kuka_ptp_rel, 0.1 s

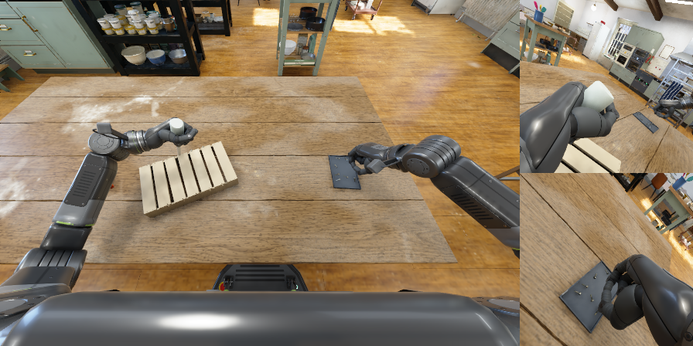R joints 15 68 -17 123 54 -62 25, 426 -318 834, 0 1 -100, 97 26 0, 0, tips 18 42 106, 20 52 106, 7 45 63, -10 43 56, -22 42 51. L joints 20 43 -8 98 117 -60 -1, 457 183 937, -22 -91 -36, -92 32 -24, 0, tips 35 -63 103, 20 -36 71, 5 -34 71, -9 -30 66, -21 -28 66. Torso joints 248. Base. Head 0 53. Camera 104 -1 1322, 53 0 -85, 0 -100 0

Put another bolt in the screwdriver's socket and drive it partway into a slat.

R: GRIP(0.4)
L: PTP_REL {A1 0.13, A2 0.32, A3 -0.35, A4 0.88, A5 -0.74, A6 0.49, A7 0.72}
